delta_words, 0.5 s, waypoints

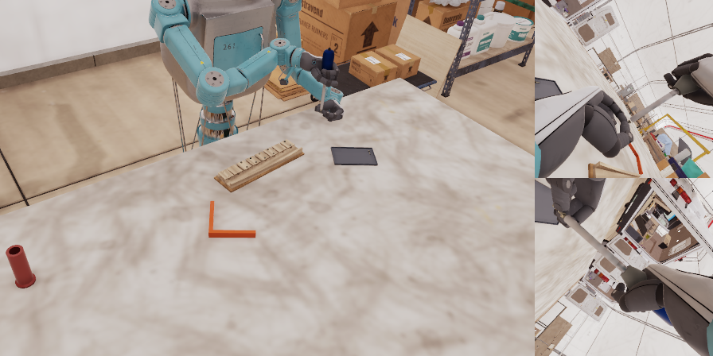R 252 772 1415, 34 1 -94, 94 -2 34, 0, tips 36 63 103, 20 35 71, 5 34 71. L 231 924 1467, -73 -24 -64, -67 2 75, 0, tips 18 -40 106, 19 -52 107, 6 -43 70. Base. Camera 1060, 4 64 77, 100 -6 0

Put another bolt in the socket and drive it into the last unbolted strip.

R up 2 tipaway 1t498503499i502511484m500510486 L up 2t500499500i500502499m500500500 B500500500
